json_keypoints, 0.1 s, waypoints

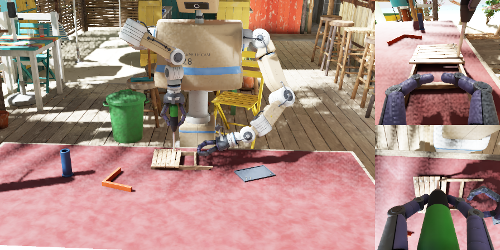R 256 -101 159, 3 -1 -100, 0 100 -1, 28, tips 0 -22 145, 0 23 146. L 322 6 54, 4 -94 -35, -100 -5 0, 12, tips 0 14 130, 0 -14 130. Base. Camera 1936 49 828, -93 -5 -37, -5 100 0
{"right": {"points": [252.3, -100.2, 278.7, 255.9, -125.0, 158.9, 255.8, -77.0, 158.6], "thumb": [0.0, -21.9, 145.1], "index": [0.0, 22.7, 146.0]}, "left": {"points": [316.3, 118.4, 95.9, 305.7, 5.3, 54.2, 337.4, 6.8, 54.1], "thumb": [0.0, 14.3, 129.8], "index": [0.0, -14.0, 130.4]}, "base": [0.0, 0.0, 0.000]}

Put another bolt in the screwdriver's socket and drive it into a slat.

{"right": {"points": [252.8, -100.1, 278.0, 256.2, -117.6, 158.1, 256.2, -83.9, 157.9], "thumb": [0.0, 4.8, 133.2], "index": [0.0, -16.0, 126.1]}, "left": {"points": [316.2, 119.5, 94.4, 304.7, 5.9, 54.1, 336.8, 7.3, 54.0], "thumb": [0.0, 14.2, 129.8], "index": [0.0, -14.1, 130.3]}, "base": [0.0, 0.6, 0.000]}
